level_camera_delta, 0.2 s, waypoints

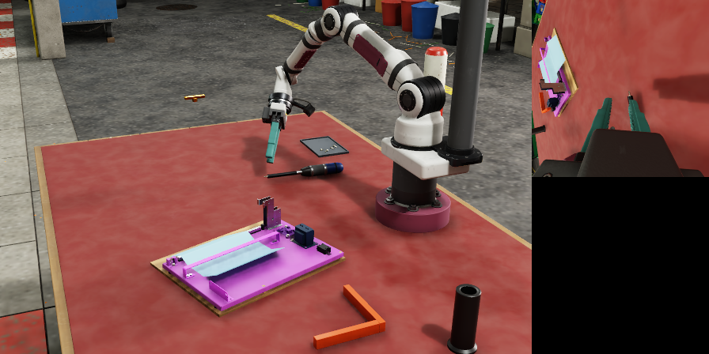R 2 631 1657, -20 72 -66, 7 68 73, 25. Camera 1456, -1 38 92, 100 2 0

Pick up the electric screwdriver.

R514492502489526490506
